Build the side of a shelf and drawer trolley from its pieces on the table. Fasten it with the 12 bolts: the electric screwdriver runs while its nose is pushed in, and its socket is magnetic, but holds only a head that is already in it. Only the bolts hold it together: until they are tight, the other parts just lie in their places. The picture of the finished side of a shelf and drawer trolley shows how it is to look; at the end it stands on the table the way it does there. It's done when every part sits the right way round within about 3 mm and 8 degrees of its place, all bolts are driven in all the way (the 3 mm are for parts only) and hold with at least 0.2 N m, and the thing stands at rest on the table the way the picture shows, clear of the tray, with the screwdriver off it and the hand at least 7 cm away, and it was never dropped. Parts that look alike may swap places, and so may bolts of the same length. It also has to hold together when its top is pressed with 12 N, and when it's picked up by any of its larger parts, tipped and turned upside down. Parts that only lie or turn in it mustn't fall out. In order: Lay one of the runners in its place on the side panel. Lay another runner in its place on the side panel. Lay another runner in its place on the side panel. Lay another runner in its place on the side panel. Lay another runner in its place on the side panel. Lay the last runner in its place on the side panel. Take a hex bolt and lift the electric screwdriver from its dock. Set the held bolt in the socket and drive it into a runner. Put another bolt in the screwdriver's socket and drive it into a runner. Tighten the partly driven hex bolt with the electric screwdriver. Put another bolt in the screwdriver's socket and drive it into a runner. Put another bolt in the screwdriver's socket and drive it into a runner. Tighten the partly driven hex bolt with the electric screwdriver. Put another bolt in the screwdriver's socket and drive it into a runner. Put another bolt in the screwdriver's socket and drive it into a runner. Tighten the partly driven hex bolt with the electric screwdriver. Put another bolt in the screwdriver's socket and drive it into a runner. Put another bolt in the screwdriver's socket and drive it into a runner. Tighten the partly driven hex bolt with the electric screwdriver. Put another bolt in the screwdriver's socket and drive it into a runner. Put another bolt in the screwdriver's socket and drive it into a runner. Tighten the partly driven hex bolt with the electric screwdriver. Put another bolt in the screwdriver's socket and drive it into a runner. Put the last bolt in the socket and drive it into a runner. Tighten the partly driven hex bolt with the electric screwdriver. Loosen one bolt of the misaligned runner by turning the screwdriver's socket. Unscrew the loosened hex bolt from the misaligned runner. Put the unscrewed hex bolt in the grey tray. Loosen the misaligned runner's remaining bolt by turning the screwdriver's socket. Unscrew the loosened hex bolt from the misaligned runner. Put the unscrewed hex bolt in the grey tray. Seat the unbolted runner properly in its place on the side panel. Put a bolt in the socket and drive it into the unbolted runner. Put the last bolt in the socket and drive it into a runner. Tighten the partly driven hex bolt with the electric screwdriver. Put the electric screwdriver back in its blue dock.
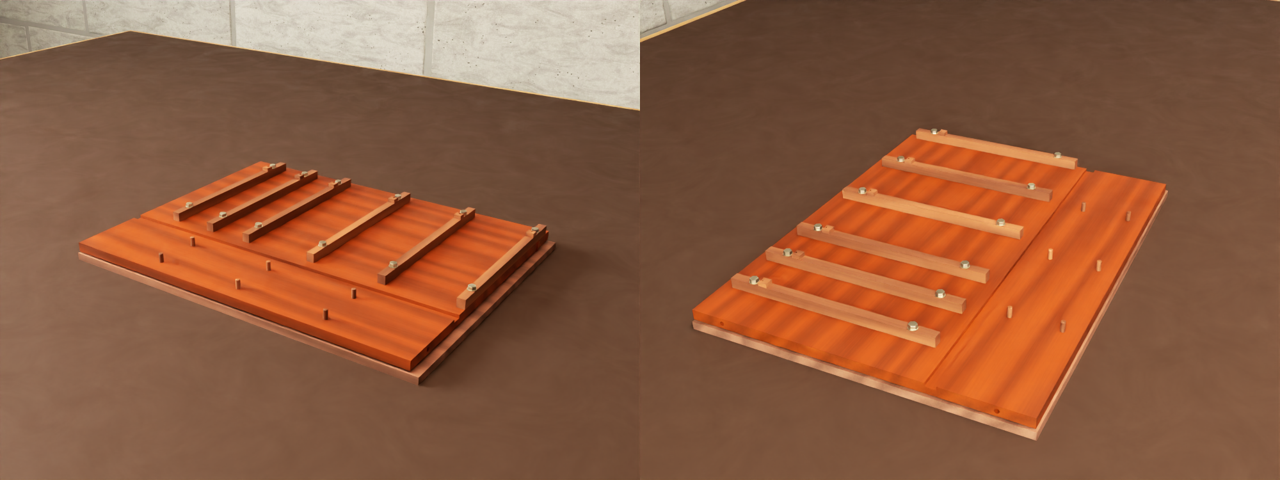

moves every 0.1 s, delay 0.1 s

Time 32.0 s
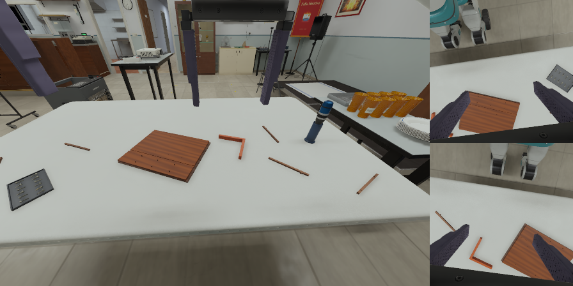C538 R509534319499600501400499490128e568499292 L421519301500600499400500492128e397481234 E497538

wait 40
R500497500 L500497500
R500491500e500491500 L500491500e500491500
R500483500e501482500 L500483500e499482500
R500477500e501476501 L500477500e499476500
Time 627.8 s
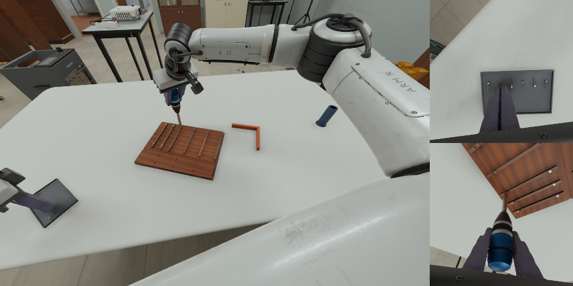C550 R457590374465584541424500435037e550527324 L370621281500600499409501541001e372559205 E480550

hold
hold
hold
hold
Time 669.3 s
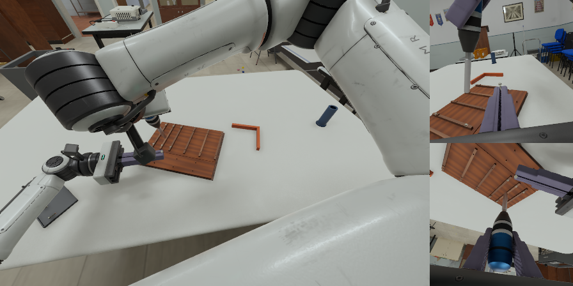C550 R455569329479567571406506467037e534509315 L455602316595512528529500404001e390588223 E480550

R504483486486508500500
R503487486487508500500
R502491487489507500500
R501501491493504500500
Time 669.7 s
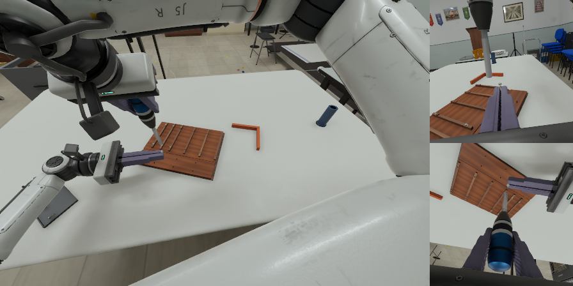C550 R457562323488581557402501478037e533507313 L455602316595512528529500404001e390588223 E480550

R501511496497502500500
R501510498
R500503499 L500499500
hold
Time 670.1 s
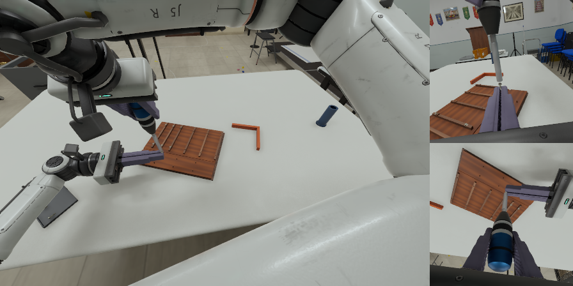C550 R457565320490584553402500481037e532508314 L455602316595512528529500404001e390588223 E480550

hold
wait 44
R500500500
hold
R500501500500499500500
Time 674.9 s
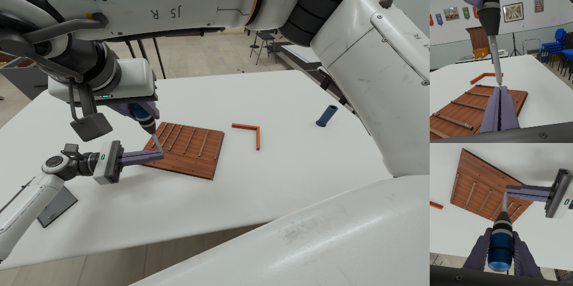C550 R457565321490584553402500481037e532508314 L455601316595512528529500404001e390588223 E480550

R500502500500498500500
R499502500500495500500
R499501500500493500500
R498500500500489500500
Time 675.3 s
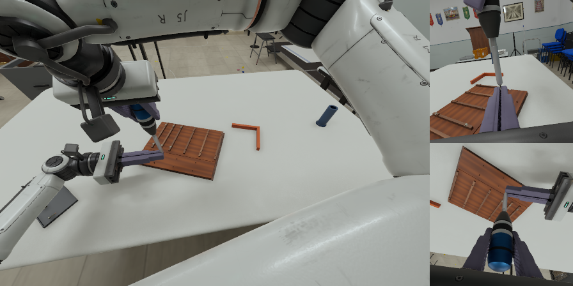C550 R457566321487584553403500476037e533509314 L455602316595512529529500404001e390588223 E480550

R498500500500484500500
R498499499500482500500
R498499499501482500500
R497500498501482500500
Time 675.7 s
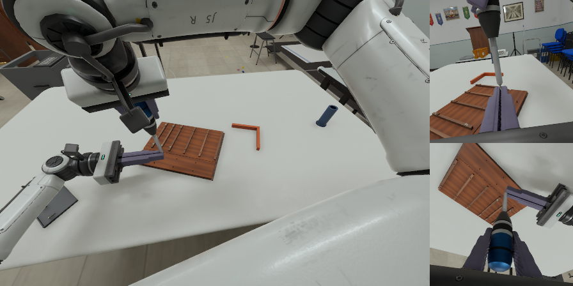C550 R456566321475584548412500453037e539511317 L455602316595512529529500404001e390588223 E480550

R497500498500482500500
R498500498500481500500
R498500498500481500500
R498500498500482500500
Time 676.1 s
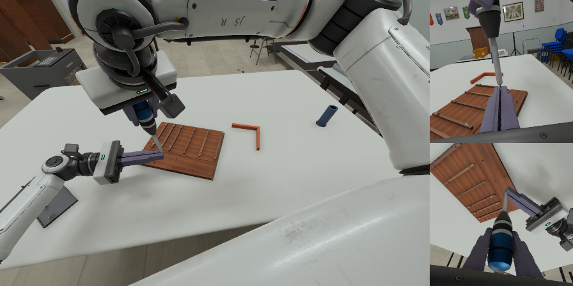C550 R455566320462584539429501430037e547514320 L455602316595512528529500404001e390588223 E480550

R498500498500482500500
R498499498501481500500
R499499498500481500500
R499499498500482500500
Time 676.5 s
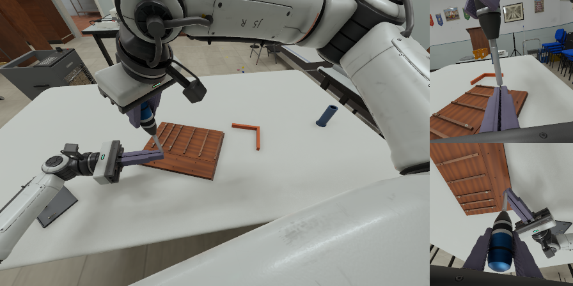C550 R454567320453584527452501412037e554518322 L455601316595512528529500404001e390588223 E480550

R499499497501482500500
R499499497501481500500
R499499497500481500500
R500499498500484500500
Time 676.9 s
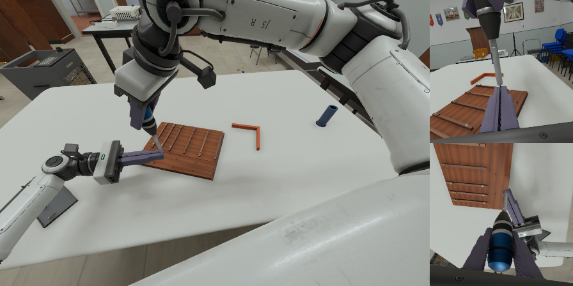C550 R453567319447584512479501402037e559523324 L455601316595512529529500404001e390588223 E480550

R500499498501488500500
R500499499501497500500
R501499501500508500500
R501499501500509500500
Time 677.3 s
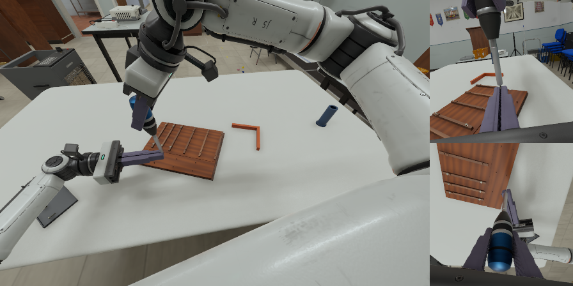C550 R453567319446584506490501401037e560526324 L455602316595512529529500404001e390588223 E480550

R500499500501504500500
R500499500
hold
hold
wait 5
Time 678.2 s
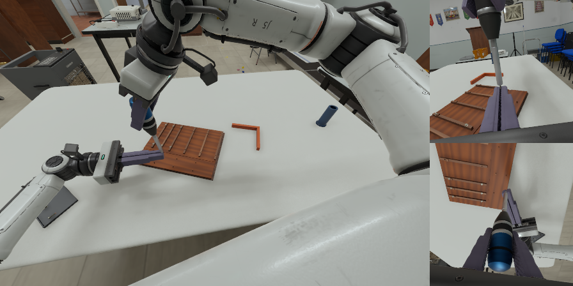C550 R453567319447584510484501401037e560524324 L455602316595512529529500404001e390588223 E480550

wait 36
L500501500500500500514
L500501500500500500510
hold
hold
hold
hold
R503498501500501500500 L497499499
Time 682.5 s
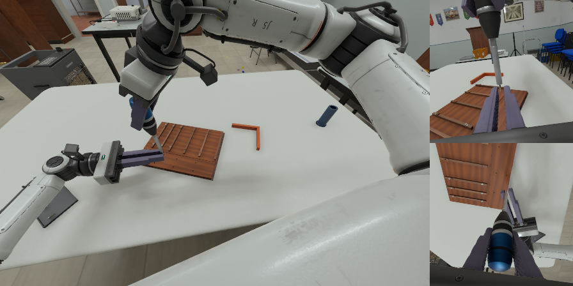C550 R453567319447584510483501401037e560524324 L455602316595512528529500404011e390588223 E480550

R509497504 L489498497
R513499508500504500500 L481498494502501502500
R512505513499509500500 L477500491506502507500
R510511516499513500500 L477501490509502510500
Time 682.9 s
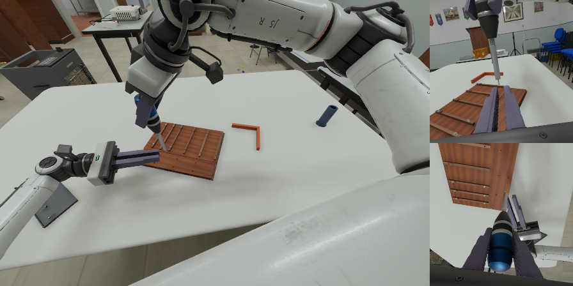C550 R457566321447584512480501402037e563524324 L450601315595513528528502404011e389587222 E480550

R509513519500515500500 L480502490511503512500
R509513520500516500500 L483504491512504513503
R510514521500517500500 L484503492512504513500e490487494
R510514521500517500500 L483503492512505513500
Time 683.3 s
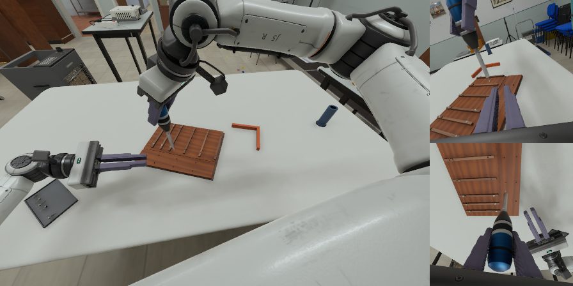C550 R461572329451584523459500409037e565526324 L441602310593525527522521405011e384583218 E480550

R511513521500517499500 L483504491512506513496
R510512519500516499500 L484505490512506513500
R507514515500512500500 L484504491511506513500
R506516510500508500500 L483504491511507513504
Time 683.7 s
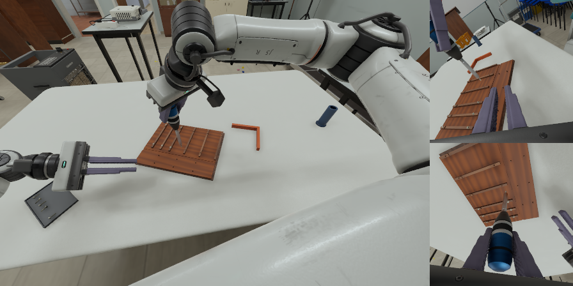C550 R465579338458584534437501422037e565527324 L434604307588539526508542410014e381578215 E480550

R504516506500505500500 L483504491511508513500
R502512502 L484504491510508513500
R501506499 L484504491510509512500
L484504491510509512500
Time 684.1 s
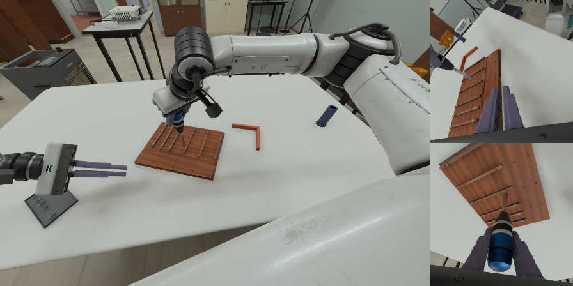C550 R467586341461584538431501428037e565530325 L426606303582553524488556418008e378574212 E480550

L484504490510509513500
L483503490509510513503
L483503491509511512503
L483503491509511512503
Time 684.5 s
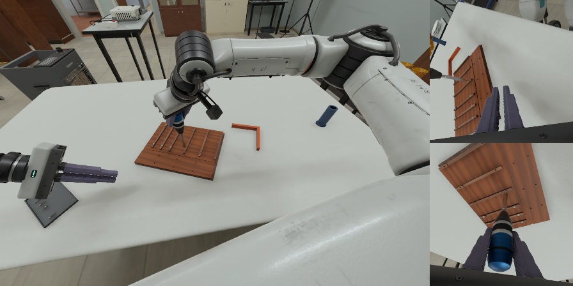C550 R467586341461584538431501428037e565531325 L419607299573565521465562430008e376571210 E480550

R500499500 L483503491508511512503
L483503491507511512496
L483504491507512512500
L482504490507513512500
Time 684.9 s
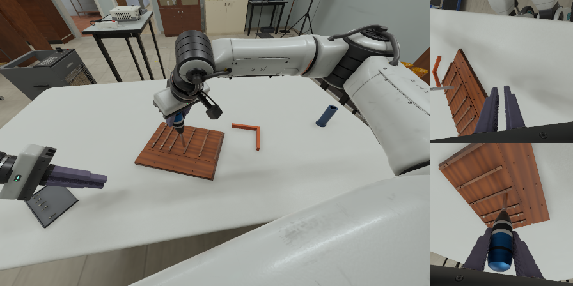C550 R467586341461584538431501428037e565531325 L411608295563575518443562446011e375567208 E480550

L482503490506513512500
L483503490506513511500
L482503490506513511500
L481502490505513511500
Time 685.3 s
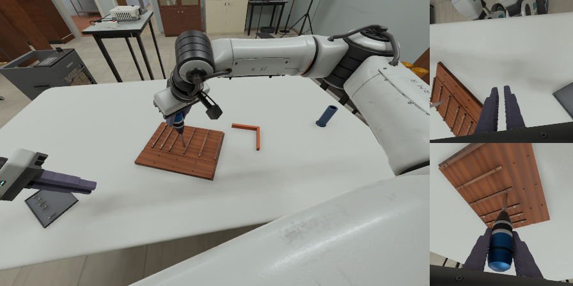C550 R467586341461584538431501428037e565531325 L404609291552584514423554466005e374564206 E480550

L483502490504514511500
L483502490504514511500
L481502490504515511500
L481502491503515511504
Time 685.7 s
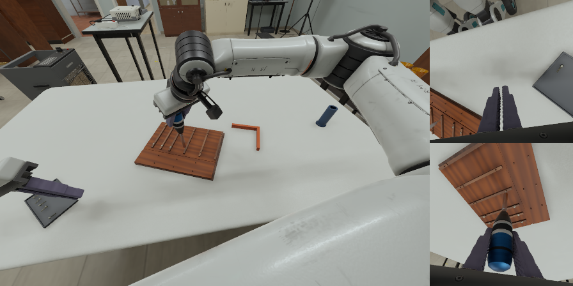C550 R467586341461584538431501428037e565531325 L396610287540591511410541487005e373562204 E480550

L482503491502515511504
L482503490502515511495
L482502490501515510500
L482501490501515510500
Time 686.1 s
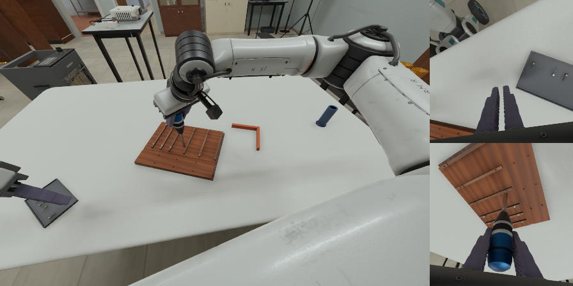C550 R467586341461584538431501428037e565531325 L388611282526596507404525511009e372559202 E480550

L482501491501515510500
L482501490500515510500
L482502490499516510500
L483505491498515509500
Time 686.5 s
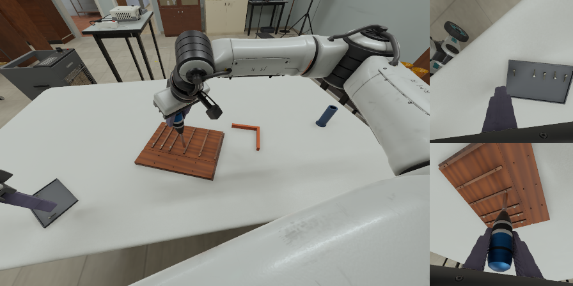C550 R467586341461584538431501428037e565531325 L381611278512599503406510533000e371557200 E480550

L487511492498512507500
L491517494499508505500
L496519498500504503500
L499515500
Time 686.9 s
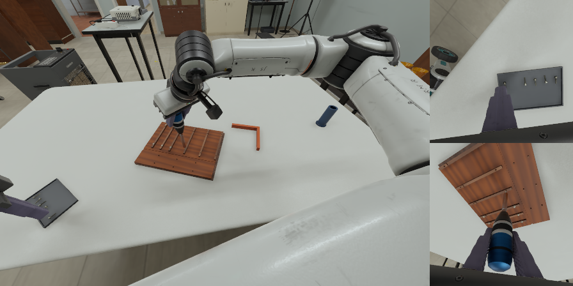C550 R467586341461584538431501428037e565531325 L375616275501600499414501550000e371557199 E480550

L500508500
hold
hold
hold
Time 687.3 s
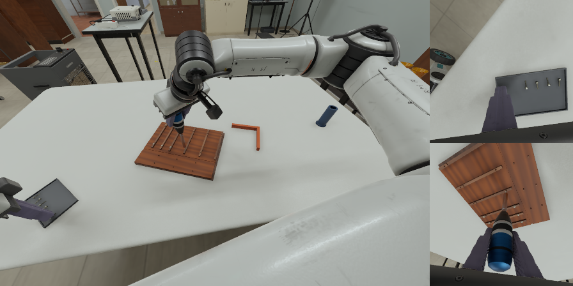C550 R467586341461584538431501428037e565531325 L375620275500600499414500551000e372558198 E480550

hold
hold
hold
hold
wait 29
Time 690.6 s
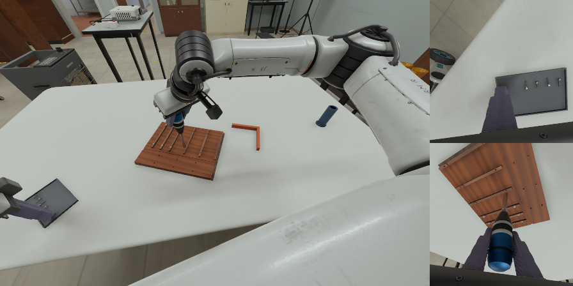C550 R467586341461584538431501428037e565531325 L375620275500600499414500551000e372558198 E480550

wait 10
R500500500 L500502500
R499501500 L500505500
R499502500 L500507500500501500500
R499502499 L500506500
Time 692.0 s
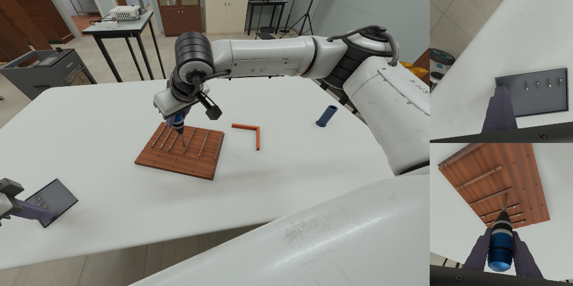C550 R466587341461584538431501428037e565531325 L375621275500600499414500551000e372558198 E480550

R500501500 L500504501
R501500501 L499502501
L497502501
R502500499 L495501503
